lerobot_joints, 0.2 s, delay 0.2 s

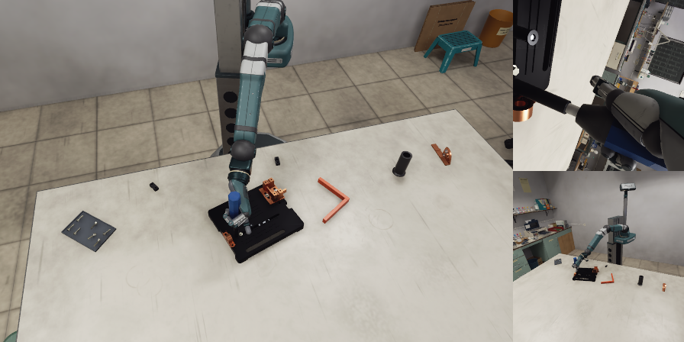R joints 95 72 57 -18 -73, -38 -840 131, -63 -63 -45, 71 -71 1, 0, tips 67 96 78, 21 34 82, 4 31 72. Torso joints 636. Base. Camera 97 -1393 1047, -4 64 -76, 100 7 0
{"j1.pos": 94.7, "j2.pos": 71.8, "j3.pos": 56.7, "j4.pos": -17.7, "j5.pos": -72.9, "grip.pos": 0, "thumb_x.pos": 66.7, "thumb_y.pos": 95.6, "thumb_z.pos": 78.4, "index_x.pos": 20.8, "index_y.pos": 34.2, "index_z.pos": 82.2, "middle_x.pos": 4.4, "middle_y.pos": 30.9, "middle_z.pos": 72.1, "t1.pos": 635.9, "forward.pos": 0.0, "left.pos": 0.0, "turn_left.pos": 0.0}

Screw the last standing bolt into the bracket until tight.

{"j1.pos": 93.8, "j2.pos": 69.7, "j3.pos": 61.0, "j4.pos": -19.8, "j5.pos": -72.2, "grip.pos": 0, "thumb_x.pos": 63.6, "thumb_y.pos": 95.6, "thumb_z.pos": 80.2, "index_x.pos": 21.9, "index_y.pos": 34.7, "index_z.pos": 71.5, "middle_x.pos": 5.6, "middle_y.pos": 34.1, "middle_z.pos": 61.7, "t1.pos": 636.0, "forward.pos": 0.3, "left.pos": 0.0, "turn_left.pos": 0.0}
